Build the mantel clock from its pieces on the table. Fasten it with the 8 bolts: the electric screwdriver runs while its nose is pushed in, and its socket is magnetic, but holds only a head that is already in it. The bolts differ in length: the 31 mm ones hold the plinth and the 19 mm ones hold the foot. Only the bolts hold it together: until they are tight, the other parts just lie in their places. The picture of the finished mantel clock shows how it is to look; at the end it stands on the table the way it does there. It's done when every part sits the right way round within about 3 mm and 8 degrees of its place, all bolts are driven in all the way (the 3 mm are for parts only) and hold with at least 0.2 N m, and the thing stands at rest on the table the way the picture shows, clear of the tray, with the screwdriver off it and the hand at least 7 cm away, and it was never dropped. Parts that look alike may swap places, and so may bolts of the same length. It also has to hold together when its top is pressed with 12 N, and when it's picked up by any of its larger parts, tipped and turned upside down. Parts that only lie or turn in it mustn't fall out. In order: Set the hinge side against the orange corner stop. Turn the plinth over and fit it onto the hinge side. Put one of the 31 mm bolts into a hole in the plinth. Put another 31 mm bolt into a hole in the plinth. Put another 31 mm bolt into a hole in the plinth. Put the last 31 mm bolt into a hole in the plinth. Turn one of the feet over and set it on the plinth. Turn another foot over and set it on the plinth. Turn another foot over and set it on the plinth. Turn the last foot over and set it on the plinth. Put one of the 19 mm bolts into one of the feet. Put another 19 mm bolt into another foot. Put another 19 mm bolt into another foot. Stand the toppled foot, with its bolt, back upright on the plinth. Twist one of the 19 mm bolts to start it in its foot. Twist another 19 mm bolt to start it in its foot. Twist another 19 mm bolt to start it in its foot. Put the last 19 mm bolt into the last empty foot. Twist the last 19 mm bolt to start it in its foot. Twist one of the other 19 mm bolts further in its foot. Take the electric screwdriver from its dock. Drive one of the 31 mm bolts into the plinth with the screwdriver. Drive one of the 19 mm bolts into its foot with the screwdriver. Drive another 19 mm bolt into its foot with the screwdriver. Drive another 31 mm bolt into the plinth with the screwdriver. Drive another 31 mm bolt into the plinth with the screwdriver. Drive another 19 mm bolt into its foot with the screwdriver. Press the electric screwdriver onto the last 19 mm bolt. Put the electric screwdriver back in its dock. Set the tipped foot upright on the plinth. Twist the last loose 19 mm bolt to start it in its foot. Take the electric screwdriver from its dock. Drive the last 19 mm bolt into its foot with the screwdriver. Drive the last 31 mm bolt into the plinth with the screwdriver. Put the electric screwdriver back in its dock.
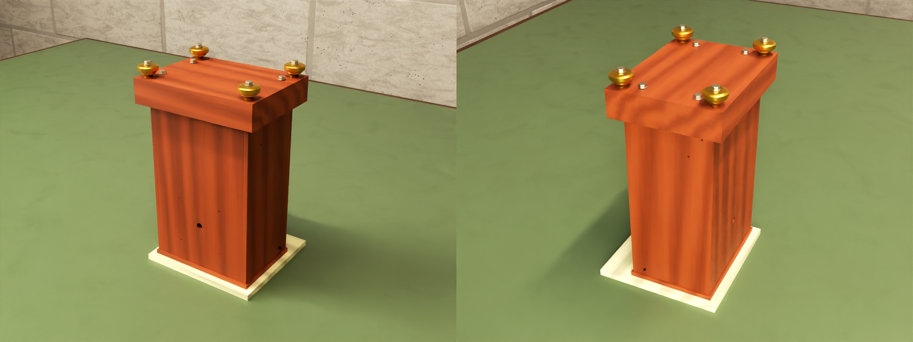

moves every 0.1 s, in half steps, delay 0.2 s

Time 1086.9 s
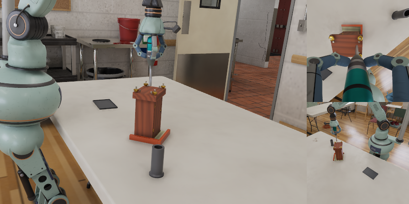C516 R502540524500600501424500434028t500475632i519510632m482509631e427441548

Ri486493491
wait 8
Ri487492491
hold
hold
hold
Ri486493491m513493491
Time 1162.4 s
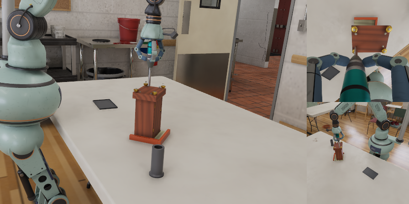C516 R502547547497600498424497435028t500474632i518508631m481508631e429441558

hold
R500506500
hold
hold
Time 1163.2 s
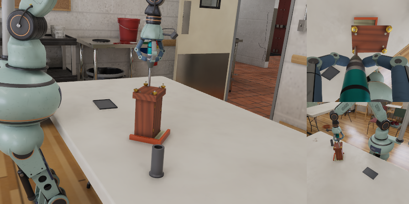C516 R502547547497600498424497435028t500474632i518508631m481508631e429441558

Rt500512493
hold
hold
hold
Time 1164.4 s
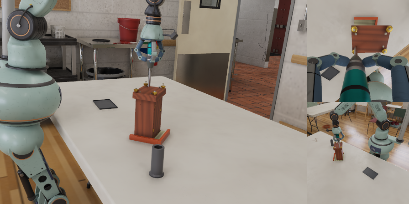C516 R502547547497600498424497435028t500474632i518507631m481508630e429441558

hold
hold
R500506500i492496496
hold
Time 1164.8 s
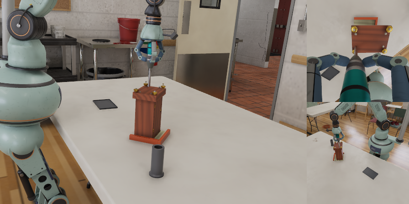C516 R502547547497600498424497435028t500474632i518507631m481508630e429441558

hold
R499506498
hold
R498506501
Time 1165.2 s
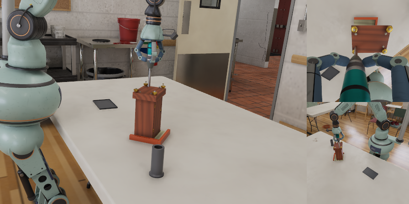C516 R502548547497600498424497435028t500474632i518507631m481508630e429441558

R500506500
Ri488500495
Ri489498495m510487491
R500506500
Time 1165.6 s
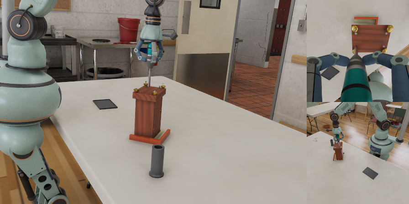C516 R502548547497600498425497434028t500474632i520507631m483509630e429441558

hold
Rt500513493i490496495m512487490
hold
hold
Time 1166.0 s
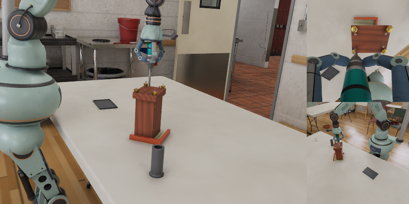C516 R502548547497600498424497435028t500474632i519508631m482508630e429441558

Rt500512494
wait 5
R501502502498500501500
R502500506494500502500
R508500514484500509500
R513504525475500517500
R518506531469500520500
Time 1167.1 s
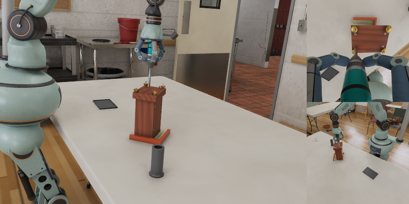C516 R502547549494600493425491435028t500474632i519508631m482508630e430442560

R518506531469500518500
R518508531467500519500t500513494
R516506528469500518500
R511498519477500512500t500512494
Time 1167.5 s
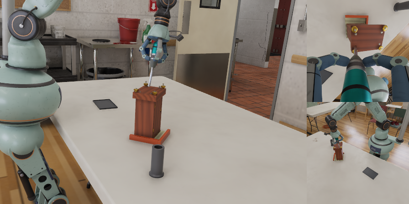C516 R506548554481593470428466440028t500474632i518508631m481508631e440450568

R504492509m513488490
R497486499500500500500t500511494i492496495m512489490
R493478490509500496500m512490491
R493462483516500491500i492497495
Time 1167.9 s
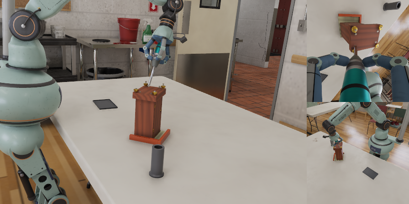C516 R507546557476589461430457443029t500474632i518508631m481508631e443454571

R490452476519500489500
R488462466525500487500
R486478458528500484500
R485488454528500484500i493496495
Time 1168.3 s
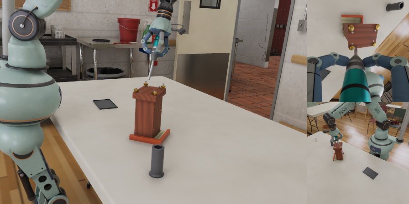C516 R505539552484595475427471438029t500474632i518508631m481508631e435446565

R486492458527500486500
R489496465521502489500
R493498473516502491500
R496498486508500494500
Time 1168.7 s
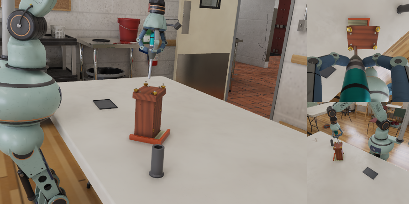C516 R503537543494600494425492435029t500474632i518508631m481508631e427440558

R498498496
hold
hold
hold
hold
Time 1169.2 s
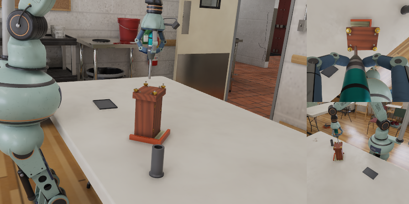C516 R502537542497600498424496435029t500474632i518508631m481508631e426439556

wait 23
Ri493496495
hold
hold
hold
hold
hold
hold
hold
hold
Ri493495495
hold
hold
hold
hold
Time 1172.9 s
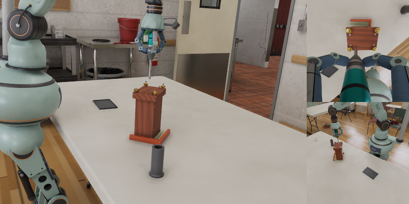C516 R502537542497600498424496435029t500474632i518507631m481508631e426439556

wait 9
R498498505
R495500513
R492500521
R490500526
R488500527
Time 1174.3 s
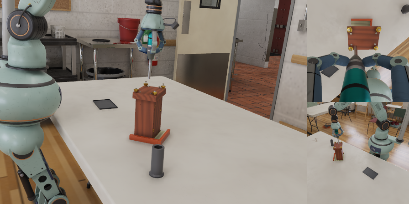C516 R501538544497600498424496435029t500474632i518507631m481508631e425439557

R490500522
R494502516
R496504511
R498504505
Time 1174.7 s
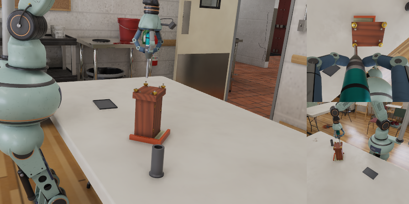C516 R499538549497600497424496435029t500474632i518507631m481508631e423438559

R498506501
R499506498
R500506500
R500506500
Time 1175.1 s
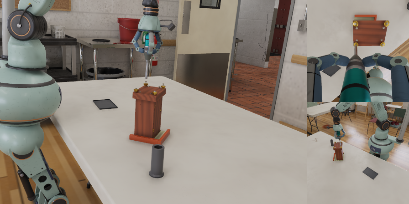C516 R499540550497600498424496435029t500474632i518507631m481508631e423438559

R500506500
R500508500
R500508500
R500508500
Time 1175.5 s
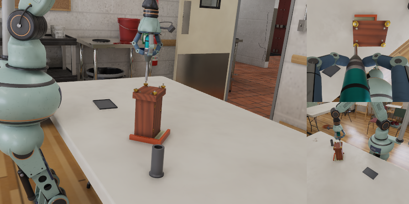C516 R499542550497600498424496435029t500474632i518507631m481508631e424438559

R500510500m513489490
Rt500512494i492496495
Ri492495495m514489490
Rt500513494i491495495
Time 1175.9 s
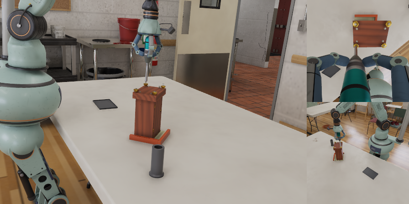C516 R499543550497600498424496435028t500474632i518507631m481508630e425439559

Rt500512494
R499506498
hold
Rm513488490
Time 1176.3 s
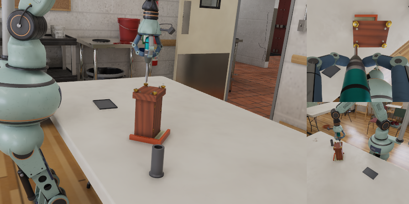C516 R499543550497600498424496435028t500474632i518507631m481508631e425439559

hold
R500506500
hold
hold
R500506500
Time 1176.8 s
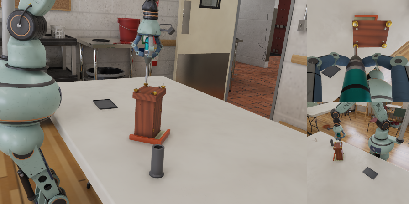C516 R499543550497600498424496435028t500474632i518507631m481508630e425439559

hold
hold
R500506500
hold
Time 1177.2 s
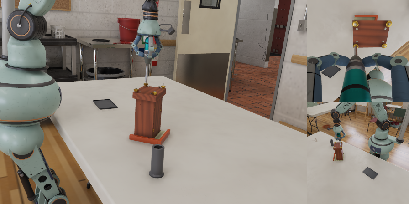C516 R499543550497600498424496435028t500474632i518507631m481508630e425439559

R500506500
hold
R500506500
hold
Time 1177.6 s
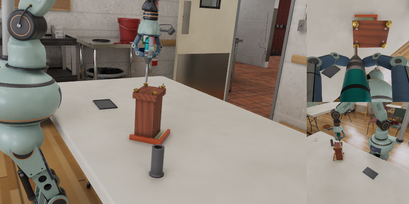C516 R499543550497600498424496435028t500474632i518507631m481508630e425439559

R500506500
hold
R500506500
R500508500
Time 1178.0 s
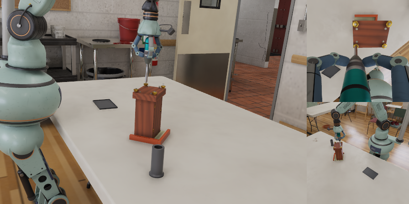C516 R499544550497600498424496435028t500474632i518507631m481508630e425439559

hold
hold
hold
hold
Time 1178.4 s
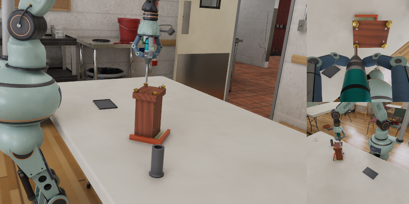C516 R499544550497600498424496435028t500474632i518507631m481508630e425439559

hold
Ri491496495
hold
R500506500
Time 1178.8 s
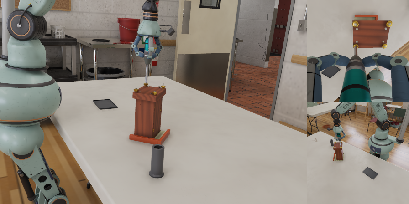C516 R499544550497600498424496435028t500474632i518507631m481508630e425439559

Rt500513494
hold
R500508500
Rt500512494
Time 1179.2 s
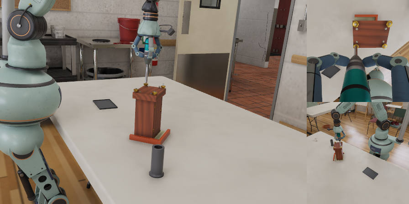C516 R499544550497600498424496435028t500474632i518508631m481508630e425439559

R500506500
hold
hold
hold
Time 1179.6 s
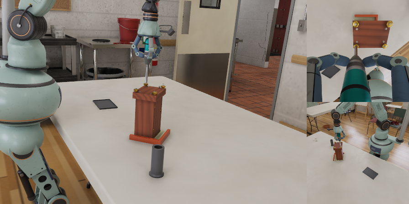C516 R499544550497600498424496435028t500474632i518508631m481508630e425439559

hold
R500508500
hold
hold
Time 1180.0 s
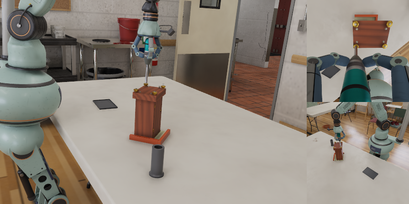C516 R499544550497600498424496435028t500474632i518508631m481508630e425439559

hold
hold
hold
hold
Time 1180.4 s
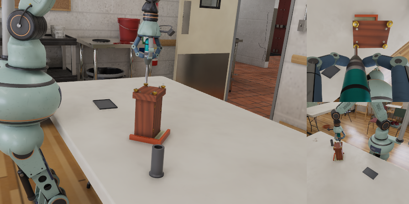C516 R499544550497600498424496435028t500474632i518508631m481508630e425439559

Ri492495495
hold
hold
hold
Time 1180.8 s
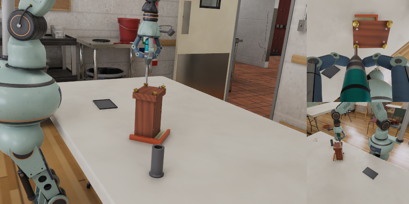C516 R499544550497600498424496435028t500474632i518507631m481508630e425439559

R500506500
hold
hold
hold
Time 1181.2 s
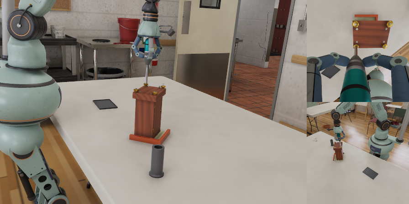C516 R499545550497600498424496435028t500474632i518507631m481508630e425439559

R500506500
hold
R499508498
Ri490497495m513486489
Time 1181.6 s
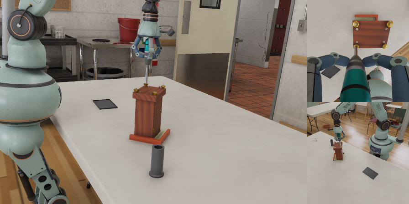C516 R499545550497600498425496435029t500474632i519506631m482509630e426439559

R501506497i485500494
Rt500514493
Ri486497493m512488490
Rm512489491
